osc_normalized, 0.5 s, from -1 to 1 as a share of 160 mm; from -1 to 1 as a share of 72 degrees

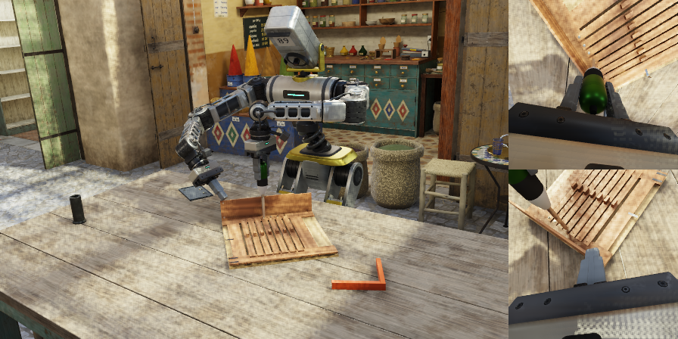R 564 -11 102, 0 71 -71, 100 -1 0, 0. L 493 103 174, 2 -1 -100, 100 0 2, 36. Base. Camera 1705 1019 677, -75 -59 -30, -60 80 -6

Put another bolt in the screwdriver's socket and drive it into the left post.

[0.000, 0.000, 0.000, 0.000, 0.000, 0.000, 1.00, 0.012, -0.016, 0.000, 0.000, 0.000, 0.000, 0.53, 0.000, 0.000, 0.000]
